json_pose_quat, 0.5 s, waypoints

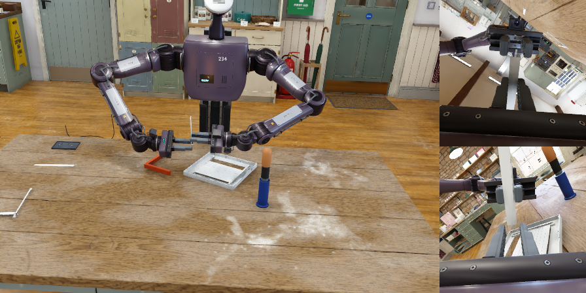R 404 -82 140, 0 100 0, 86 0 -50, 23. L 432 -65 188, 1 -100 3, 87 0 -50, 14. Base. Camera 1958 81 862, -91 -2 -42, -4 100 4
{"right": {"position": [0.404, -0.082, 0.140], "rotation": [0.612, -0.614, -0.352, -0.353], "gripper": 0.023}, "left": {"position": [0.432, -0.065, 0.188], "rotation": [0.362, 0.346, 0.605, -0.619], "gripper": 0.014}, "base": [0.000, 0.000, 0.000]}

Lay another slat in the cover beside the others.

{"right": {"position": [0.404, -0.111, 0.139], "rotation": [0.612, -0.613, -0.353, -0.354], "gripper": 0.026}, "left": {"position": [0.429, -0.043, 0.184], "rotation": [0.361, 0.345, 0.609, -0.617], "gripper": 0.000}, "base": [0.000, 0.000, -0.001]}
